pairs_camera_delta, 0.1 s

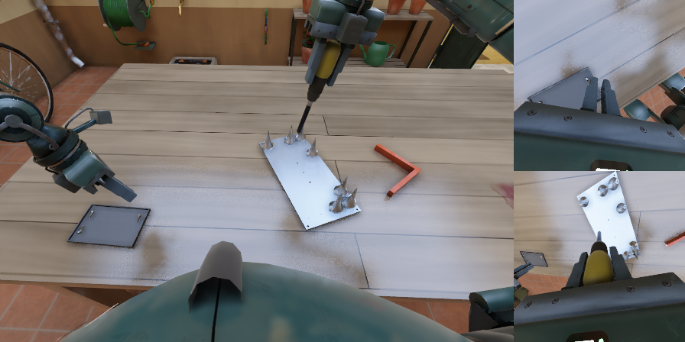R 125 -184 442, -18 66 73, 98 3 22, 35. L -268 47 464, 35 58 73, 71 34 -62, 8. Base. Camera 472, 0 -66 -75

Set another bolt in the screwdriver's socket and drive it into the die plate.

R: position x=+33 y=-19 z=+27 rotation rx=+1.0 ry=+5.2 rz=-4.6 grip=-34 | L: position x=-43 y=+15 z=+8 rotation rx=-4.5 ry=-12.5 rz=-4.3 grip=+1 | base forward=+0 left=+0 turn_left=+0.0
